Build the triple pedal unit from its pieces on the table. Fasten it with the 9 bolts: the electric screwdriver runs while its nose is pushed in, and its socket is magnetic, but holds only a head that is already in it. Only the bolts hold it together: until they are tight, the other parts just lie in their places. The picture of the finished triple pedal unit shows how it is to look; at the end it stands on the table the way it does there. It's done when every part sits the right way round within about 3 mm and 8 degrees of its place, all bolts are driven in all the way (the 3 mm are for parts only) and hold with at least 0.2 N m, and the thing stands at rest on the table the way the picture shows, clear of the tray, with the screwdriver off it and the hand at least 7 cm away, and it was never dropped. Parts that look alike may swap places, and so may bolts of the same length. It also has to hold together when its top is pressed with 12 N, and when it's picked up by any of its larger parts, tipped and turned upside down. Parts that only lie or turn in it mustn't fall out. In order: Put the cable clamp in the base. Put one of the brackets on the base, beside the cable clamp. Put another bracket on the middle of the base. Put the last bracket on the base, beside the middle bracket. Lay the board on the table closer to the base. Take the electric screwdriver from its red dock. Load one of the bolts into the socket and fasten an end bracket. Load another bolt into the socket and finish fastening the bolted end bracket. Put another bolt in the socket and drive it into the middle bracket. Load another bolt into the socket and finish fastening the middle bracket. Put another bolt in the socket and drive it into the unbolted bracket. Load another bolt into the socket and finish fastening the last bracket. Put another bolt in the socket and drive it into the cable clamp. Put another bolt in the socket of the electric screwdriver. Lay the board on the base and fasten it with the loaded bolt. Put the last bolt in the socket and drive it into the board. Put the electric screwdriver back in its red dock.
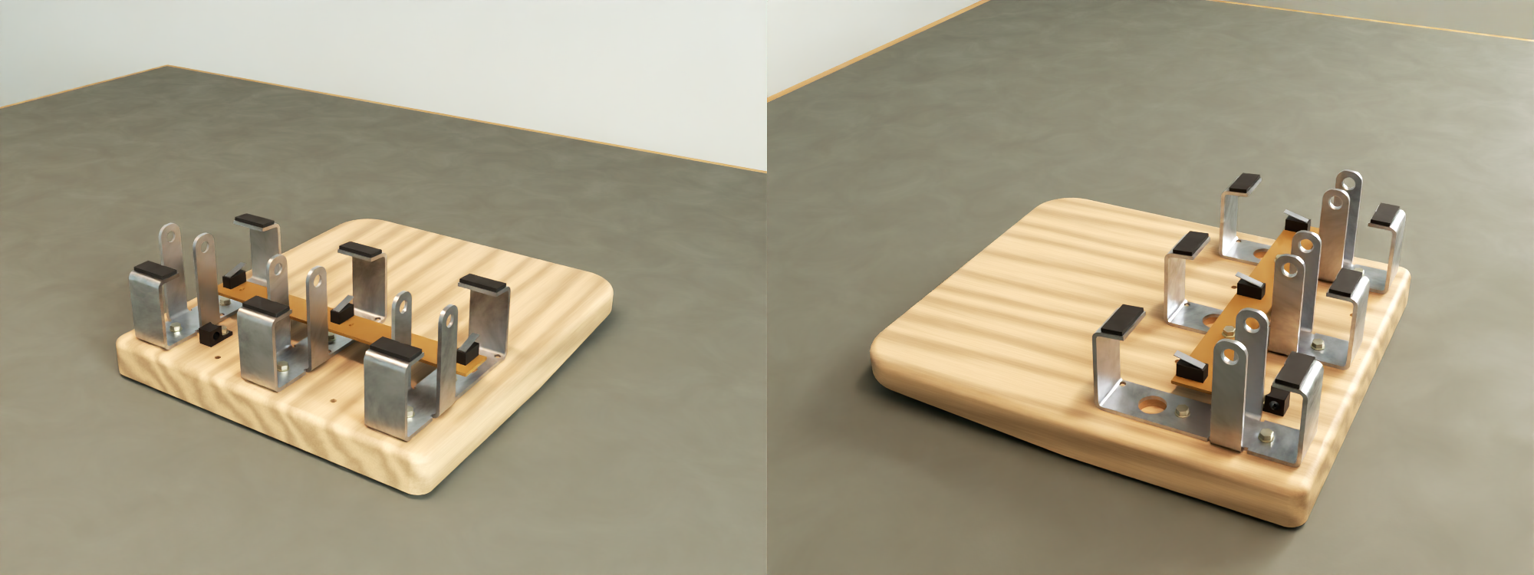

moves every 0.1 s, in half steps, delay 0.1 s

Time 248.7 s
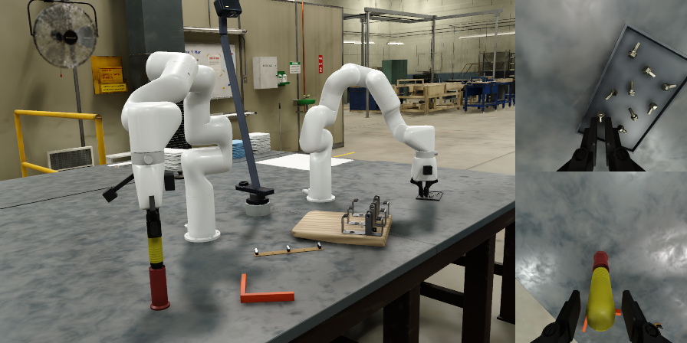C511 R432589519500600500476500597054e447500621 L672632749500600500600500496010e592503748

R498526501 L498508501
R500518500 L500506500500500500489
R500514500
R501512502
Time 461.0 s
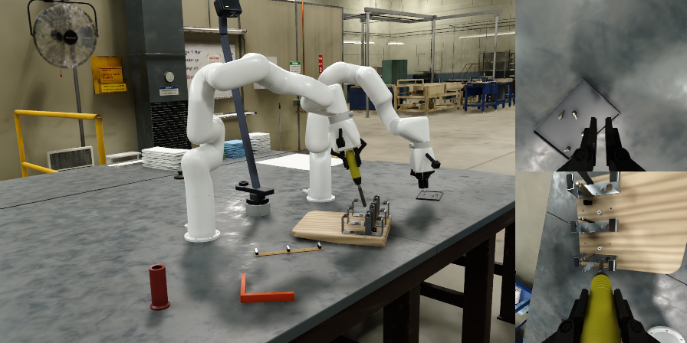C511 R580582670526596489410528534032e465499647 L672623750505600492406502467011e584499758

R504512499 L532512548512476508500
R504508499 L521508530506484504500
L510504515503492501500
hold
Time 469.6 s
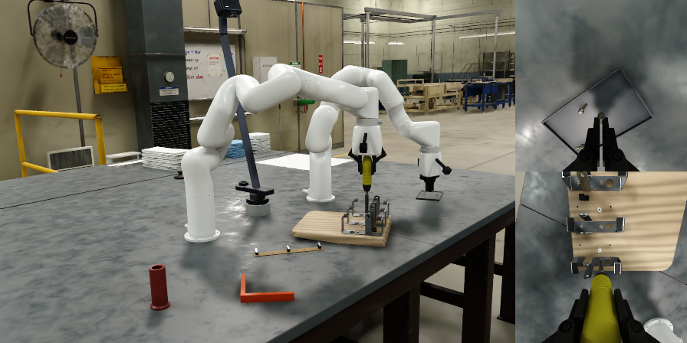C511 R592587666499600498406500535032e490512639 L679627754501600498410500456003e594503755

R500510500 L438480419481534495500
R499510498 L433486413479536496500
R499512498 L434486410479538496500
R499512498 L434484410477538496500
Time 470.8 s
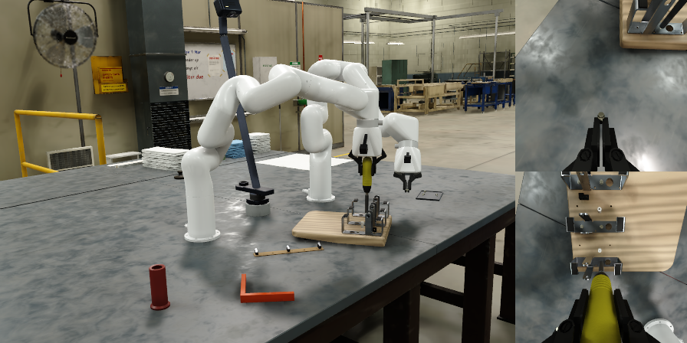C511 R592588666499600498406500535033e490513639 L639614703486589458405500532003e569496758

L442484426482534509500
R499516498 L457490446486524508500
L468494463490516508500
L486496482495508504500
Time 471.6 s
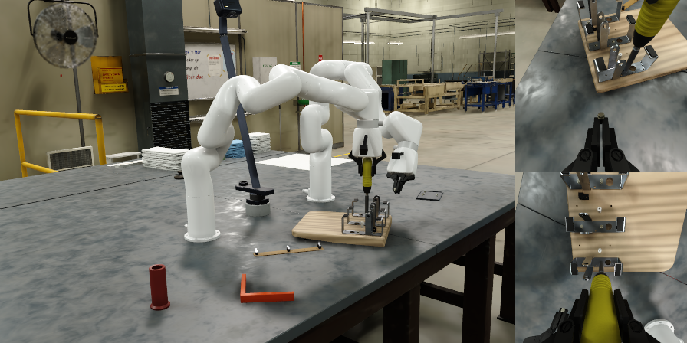C511 R592589666499600498406500535033e490513639 L624610684464579451419500559003e572497755

hold
hold
hold
hold
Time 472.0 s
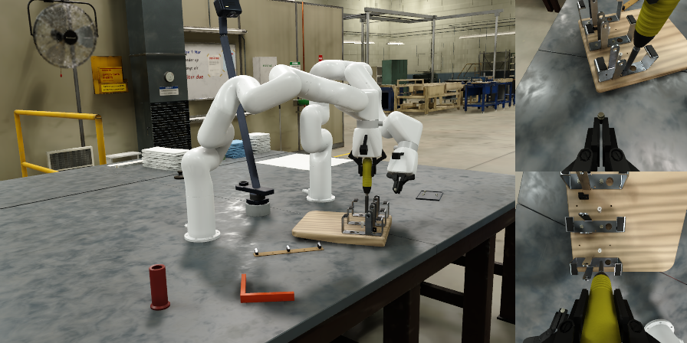C511 R592589666499600498406500535033e490513639 L624610684464579451419500559003e572497755

hold
hold
hold
hold
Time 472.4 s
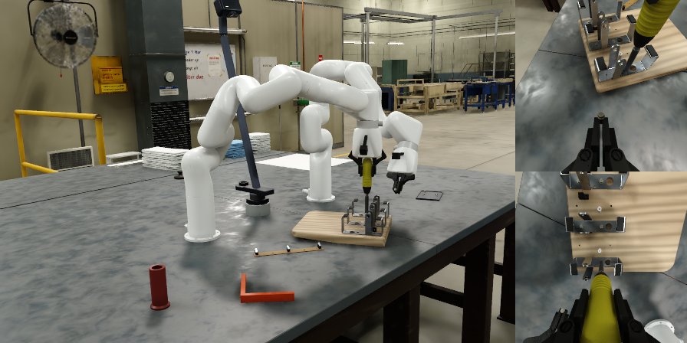C511 R592589666499600498406500535033e490513639 L624610684464580451419500559003e572497755

hold
hold
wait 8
R500508500
R499500498
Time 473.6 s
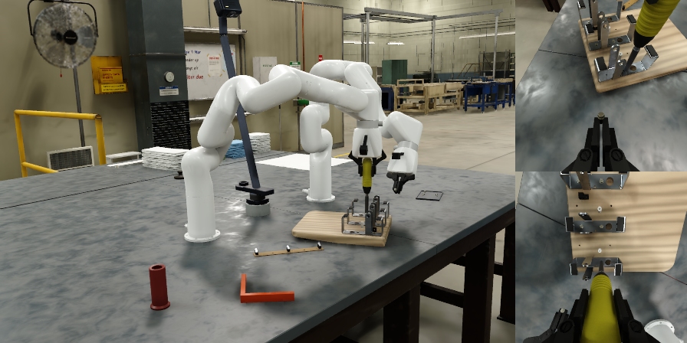C511 R592589666499600498406500535033e490513639 L624610684464580451419500559003e572497755

R499494498
R499488498
R500476500
R500462500
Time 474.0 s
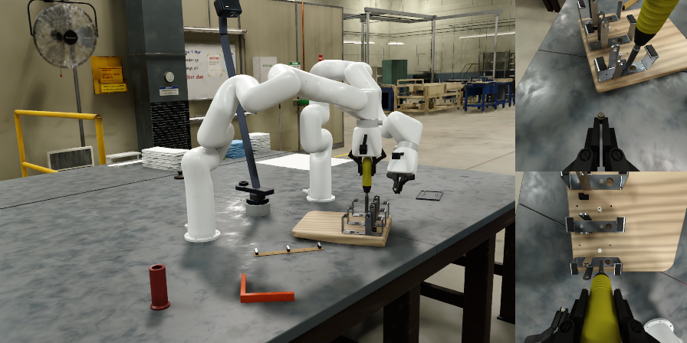C511 R592588666500600499406500535033e489512639 L624610684464580451419500559003e572497755

R501454502
R500458500
R500462500
R499470498
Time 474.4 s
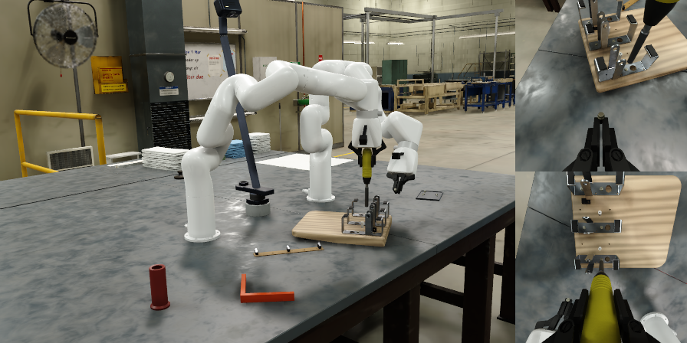C511 R592579666500600498406500535033e489511640 L624610684464580451419500559003e572497755

R500484500
hold
hold
R500498500
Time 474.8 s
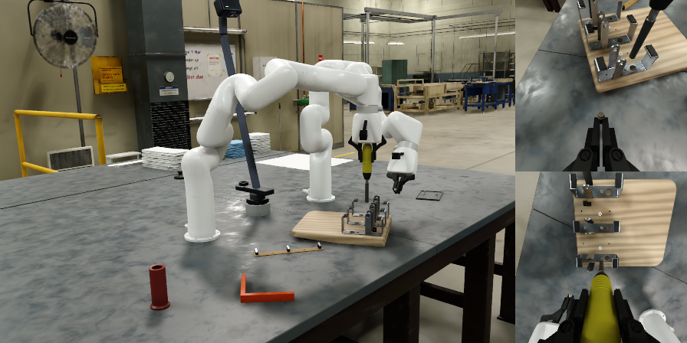C511 R592576666500600498406500535033e488511640 L624610684464580451419500559003e572497755

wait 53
R500486500
R500470500
R500446500505504496500
R501428497511508489500
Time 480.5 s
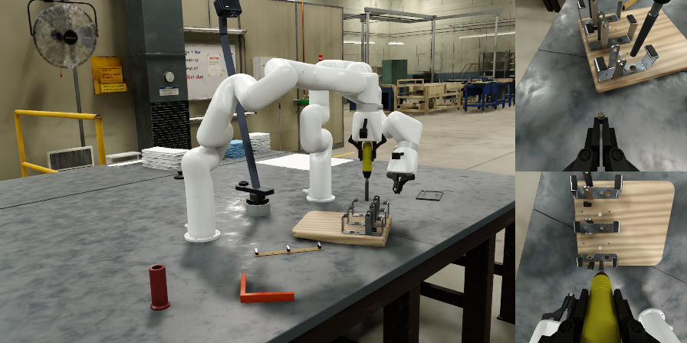C511 R592574666500600498406500535033e488511641 L624610684464580451419500559003e572497755

R501424493522514480500
R502436495532518472500
R502464495536522466500
R500490496535524464500
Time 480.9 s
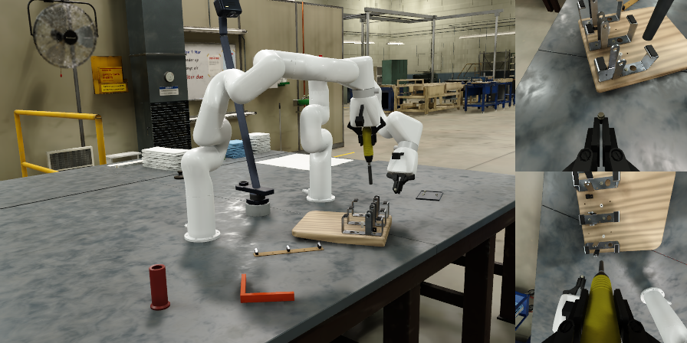C511 R592559665513598512410507544033e478505639 L624610684464579451419500559003e572497755

R501524491535524462500
R501552487534524461500
R506572487526522464500
R510574492519520471500
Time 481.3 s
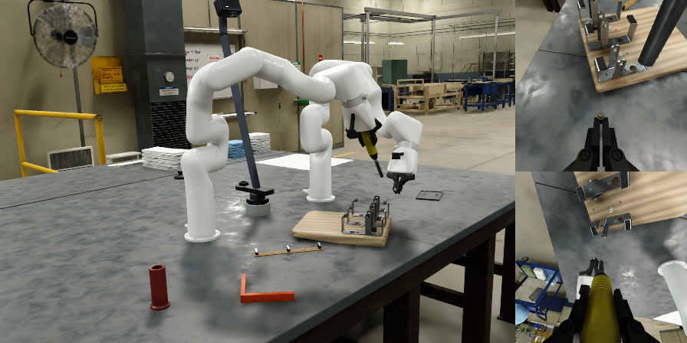C511 R593562664541585532422516560033e462498643 L624610684464579451419500559003e572497755

R513562499510514483500
R515546505505508491500
R511522506
hold
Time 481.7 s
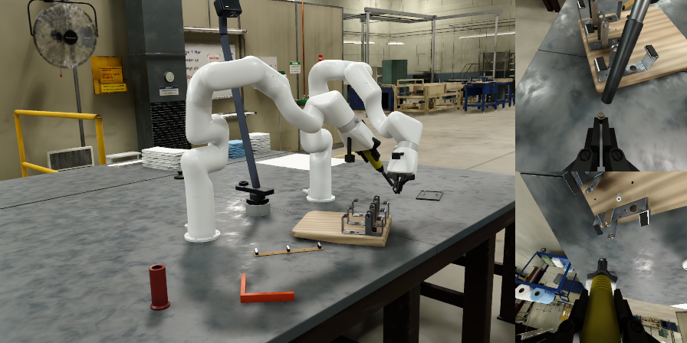C511 R596575663557575534431520570033e464499642 L624610684465580451419500559003e572497755

hold
L500500500
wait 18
L497498499
L495496498
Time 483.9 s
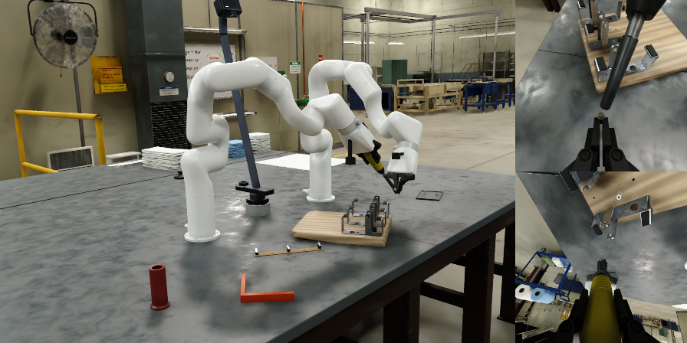C511 R596576664557575534431520570033e465499642 L624610684464580451419500559003e572497755

L493492494
L493490494
L496490495
L497494497
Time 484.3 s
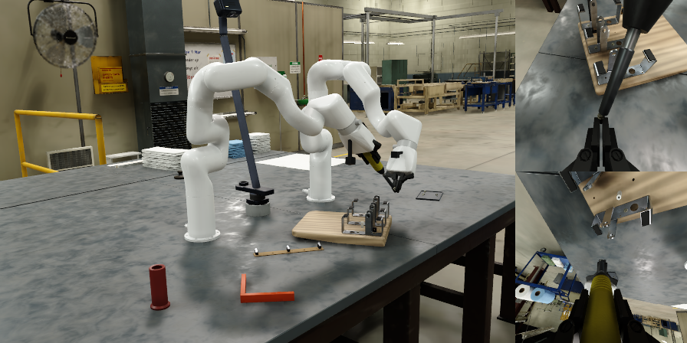C511 R596576664557575534431520570033e465499642 L623608683465580451419500559003e571496756

L497496497
hold
L497498499
R501500502
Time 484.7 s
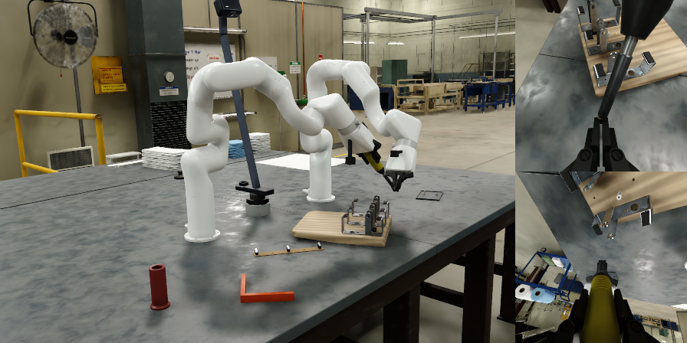C511 R596576664557575534431520570033e465499642 L622607682465580451419500559003e570496756

L496498500
L496500501
L496502501
L494502502
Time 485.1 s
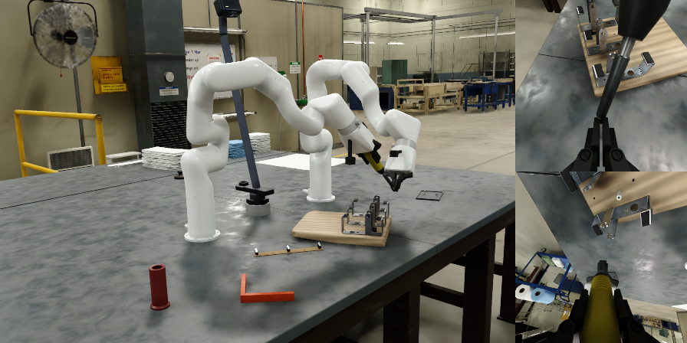C511 R596576664557575534431520570033e465499642 L622607683465580451419500559003e569496756

L497500503499502498500
R502498499501500497500 L499496503496506495500
L502496499493510492500
L501498497490514487500
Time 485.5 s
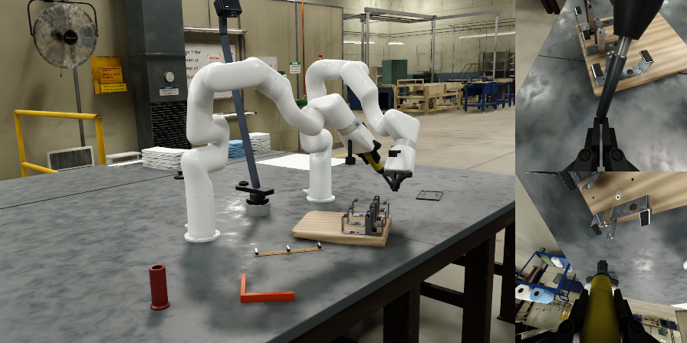C511 R596576664556575535431520569033e465499642 L622607683465580450421503561003e569496757

L502500495489518483500
L503498492486520482500
R502498499 L502498495490514487500
L500498496495506493500
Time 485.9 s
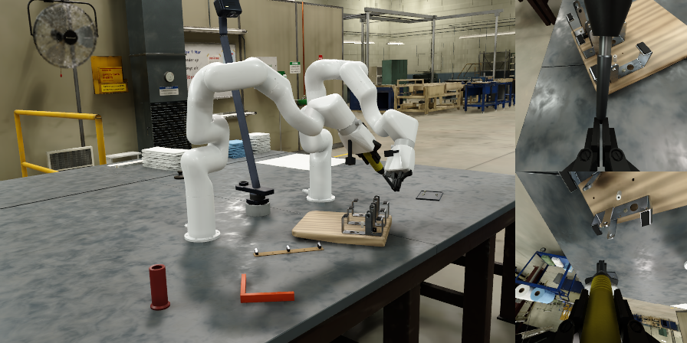C511 R596576664557575534431520570033e465499642 L622607682468579448430518569003e568496757

hold
hold
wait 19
L500500500500500500514
L500500500500500500505
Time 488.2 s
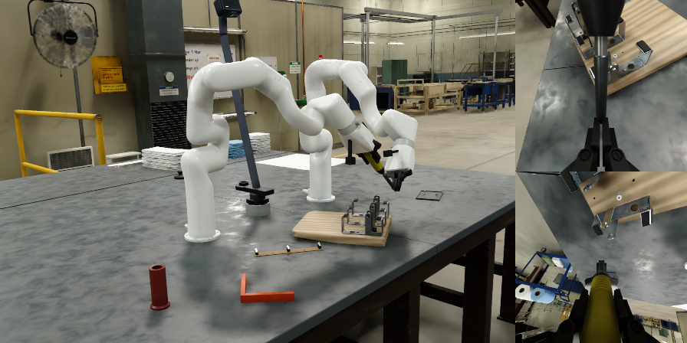C511 R596576664557575534431520570033e465499642 L622607681469579448431519570003e568496757

hold
L500500500
hold
hold
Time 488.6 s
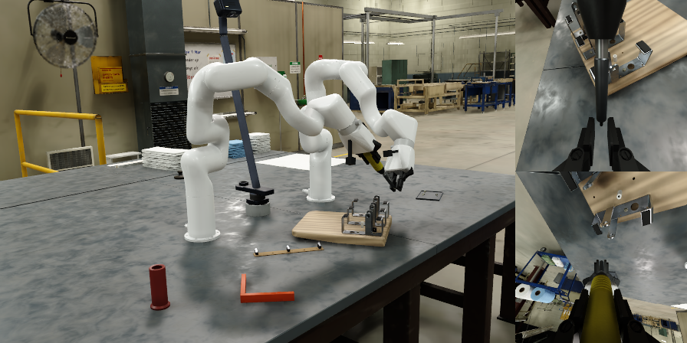C511 R596576664557575534431520570033e465499642 L622607681469579448431519570012e568496757

hold
L505502507
L512502514
L518504519
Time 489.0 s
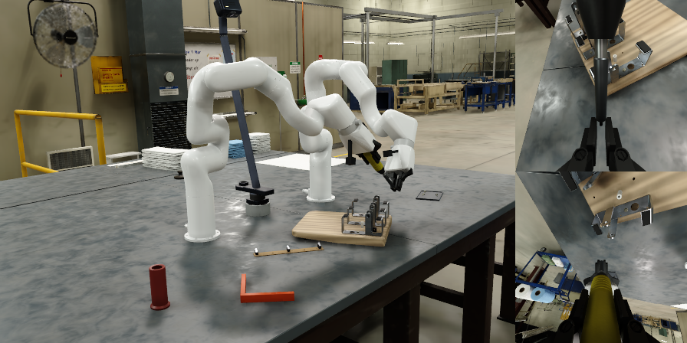C511 R596576664557575534431520570033e465499642 L622607682469579448431520570011e568496757

L517502515
L511502511
L506500504
hold
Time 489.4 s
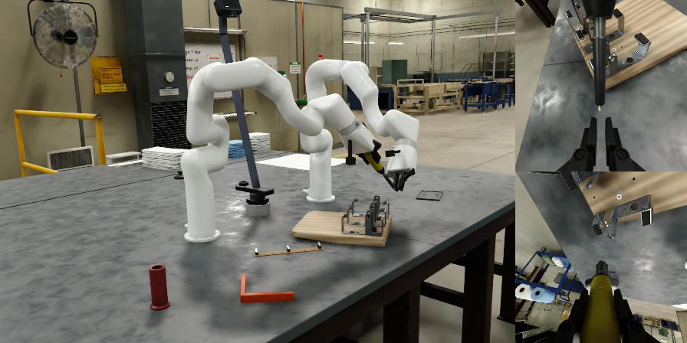C511 R596576664557575534431520570033e465499642 L625608685469579447431519570011e569496757

hold
hold
hold
hold
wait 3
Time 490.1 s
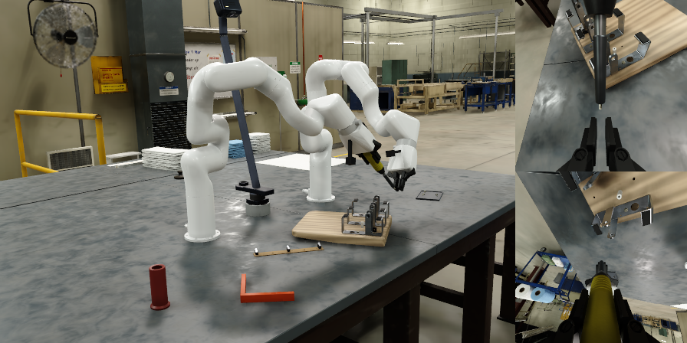C511 R596576664557575534431520570033e465499642 L626608685469579448431519570011e569496757

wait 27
L501498502
R495490498498500501500 L506488510502498499500
R490480496496498501500 L517478521504494499500
R490468497494496502500 L535486538512476497500
R490462497491496506500 L549502553522458496500
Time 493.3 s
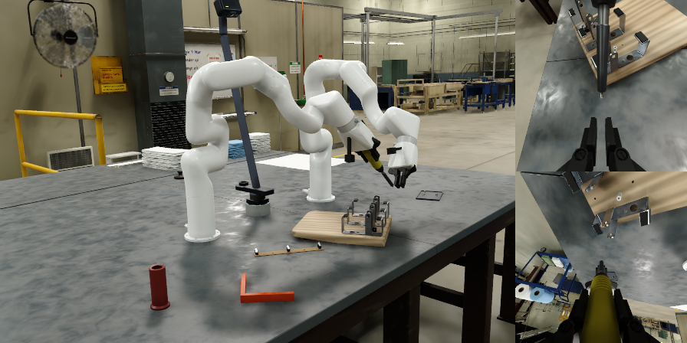C511 R595574664556576533430521569033e463498643 L628605688472581448429519568011e567496759

R494450502487494510500 L562514563529442493500
R495444504481492512500 L565520566531436492500
R495448504475490514500 L562522563532432494500
R493458505474488515500 L557518557529430497500
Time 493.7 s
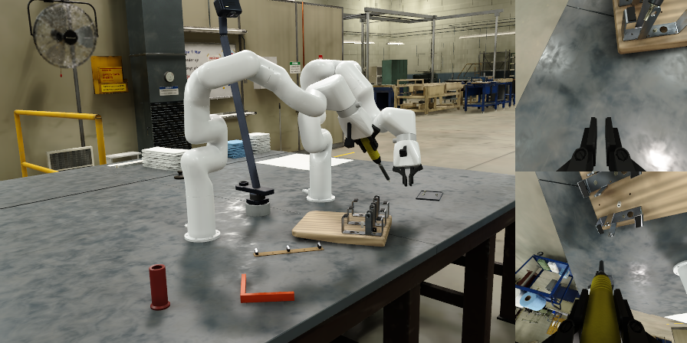C511 R593564664549583527426523563033e460498645 L641608702495591459407511536011e563496761

R491470506472488516500 L551514551523428499500
R493480503470488516500 L545516549519428503500
R491494506469486514500 L539516545515428505500
R492508507469486514500 L539516543513426506500
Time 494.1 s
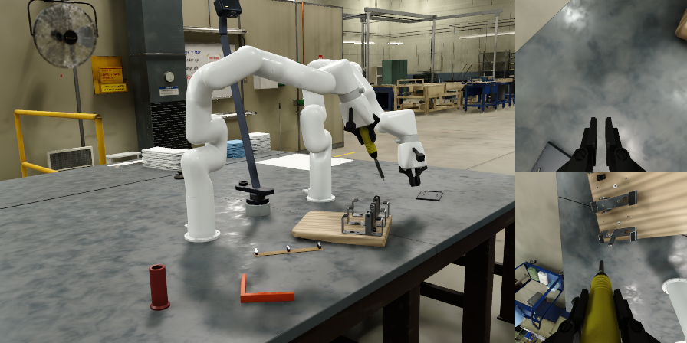C511 R592558665537592511418527550033e463498645 L651611712510596476401507486011e564496760

R495526509473488513500 L535514540512426508500
R497538508476490510500 L537514539510426509504
R497546503480492508500 L536514537507428508500
R497548503483492507500 L533516539506428509500
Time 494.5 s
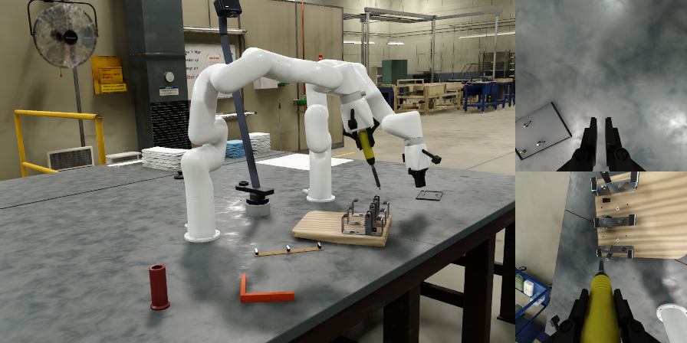C511 R590565666528596495412528538033e469500644 L659614721513599490422504438011e569496758

R500550500489496504500e522510489 L533512539503426507500
R504548499 L532510537501424508500
R506540500 L529510534501426508500
R505536502500498500500 L530510533500426506500
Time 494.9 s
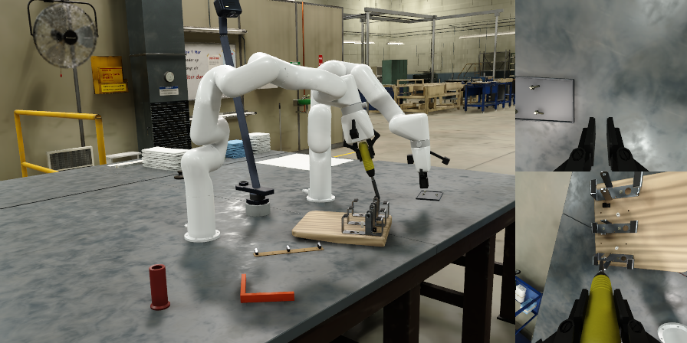C511 R591574666526596489410528534033e473502642 L665617728511599497459502409015e577497758

R504532499 L529512534500426506500
R504526499 L528510532498426505503
R504520499 L527510530498426505500
R503512501 L526510533497426503500
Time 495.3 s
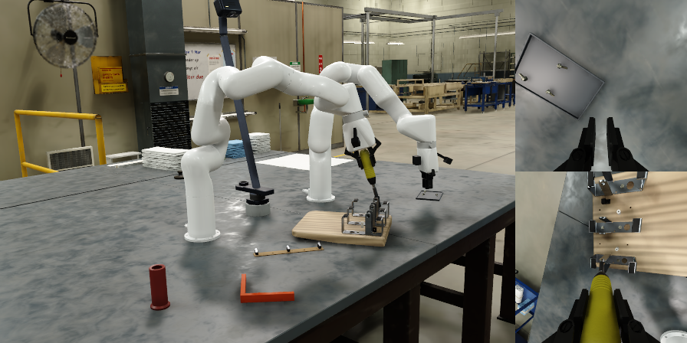C511 R592582666526596489410528533033e476503641 L672619736506600502519501402015e584499757

R504506499 L526510528499428503500
R504506499 L526510528499426503495e528510506
R504508499 L526510526496426501500
R503508501 L527508530496424501500
